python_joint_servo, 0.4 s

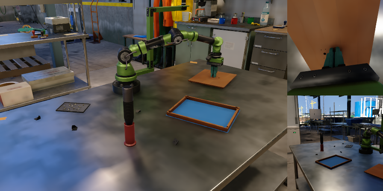R joints -57 68 27 42 -52 89 -55, 235 550 31, 0 0 -100, -96 -27 0, 7. Camera 1079 -730 534, -71 57 -40, 63 78 -2
arm.servo_j([-1.001, 1.186, 0.479, 0.733, -0.913, 1.547, -0.967])
arm.gripper.move(0.007)

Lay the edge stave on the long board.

arm.servo_j([-0.902, 1.007, 0.469, 0.947, -0.851, 1.507, -0.752])
arm.gripper.move(0.000)
